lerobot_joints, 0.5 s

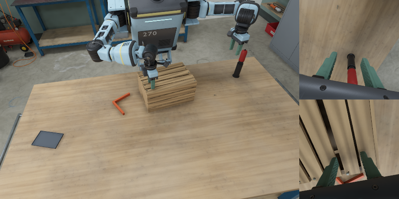R joints 107 28 -80 99 83 -97 -29, 499 -105 175, 0 -1 -100, 99 15 0, 48. L joints 112 80 -71 117 97 -104 -44, 399 419 265, 0 0 -100, -99 -16 0, 52. Torso joints 420. Base. Camera 1331 -203 931, -68 7 -73, 15 99 -4
{"right_j1.pos": 106.7, "right_j2.pos": 27.6, "right_j3.pos": -80.4, "right_j4.pos": 98.7, "right_j5.pos": 82.8, "right_j6.pos": -96.9, "right_j7.pos": -28.7, "right_grip.pos": 44, "left_j1.pos": 111.6, "left_j2.pos": 80.3, "left_j3.pos": -71.1, "left_j4.pos": 116.6, "left_j5.pos": 96.5, "left_j6.pos": -103.9, "left_j7.pos": -44.0, "left_grip.pos": 47, "t1.pos": 419.7, "forward.pos": 0.0, "left.pos": 0.0, "turn_left.pos": 0.0}

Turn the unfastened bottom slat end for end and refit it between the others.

{"right_j1.pos": 106.4, "right_j2.pos": 27.6, "right_j3.pos": -80.5, "right_j4.pos": 98.7, "right_j5.pos": 82.5, "right_j6.pos": -96.6, "right_j7.pos": -28.7, "right_grip.pos": 7, "left_j1.pos": 111.6, "left_j2.pos": 80.3, "left_j3.pos": -71.1, "left_j4.pos": 116.6, "left_j5.pos": 96.5, "left_j6.pos": -103.9, "left_j7.pos": -44.0, "left_grip.pos": 47, "t1.pos": 419.7, "forward.pos": 0.0, "left.pos": -0.1, "turn_left.pos": 0.0}
